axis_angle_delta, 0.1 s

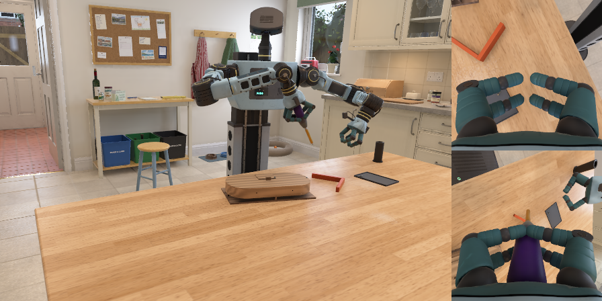R 403 21 1000, -7 50 -87, 21 86 47, 0, tips 19 -7 105, 19 7 104, -19 13 108, -19 -13 108. L 384 259 876, -6 -49 -87, -98 21 -6, 8, tips 19 12 109, 19 -12 109, -19 -11 109, -19 12 109. Base. Camera 1640 -727 1228, -92 31 -25, 32 95 2

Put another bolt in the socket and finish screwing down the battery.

right position: 2.4 -5.9 1.4; rotation: -0.84 0.14 -0.52 10.5; thumb: 0.0 0.5 -0.4; index: 0.0 -0.8 -0.7; middle: 0.0 -1.5 -1.3; ring: 0.0 1.6 -1.3
left position: 1.5 2.5 4.4; rotation: 0.52 -0.02 -0.85 16.0; gripper: 0.8; thumb: 0.0 0.0 0.0; index: 0.0 0.0 0.0; middle: 0.0 0.0 0.0; ring: 0.0 0.0 0.0
base: 0.0 0.0 0.0
